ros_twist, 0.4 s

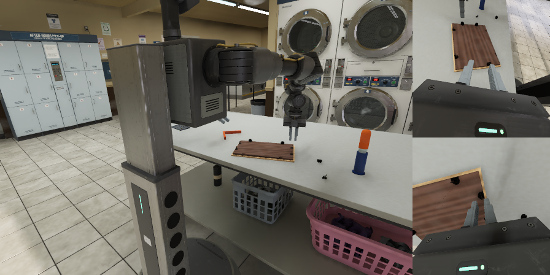R 634 -249 73, 0 0 -100, 34 -94 0, 14. L 500 109 156, 1 -87 -50, -100 -1 0, 34. Base. Camera -520 -654 492, 70 63 -32, 66 -75 -5

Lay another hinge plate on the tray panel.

right_twist: {linear: {x: -0.011, y: -0.027, z: 0.000}, angular: {x: -0.02, y: 0.03, z: -0.02}}
right_gripper: {position: 0.034}
left_twist: {linear: {x: 0.000, y: 0.000, z: 0.000}, angular: {x: 0.00, y: 0.00, z: 0.00}}
left_gripper: {position: 0.034}
cmd_vel: {linear: {x: 0.000, y: 0.000}, angular: {z: 0.000}}
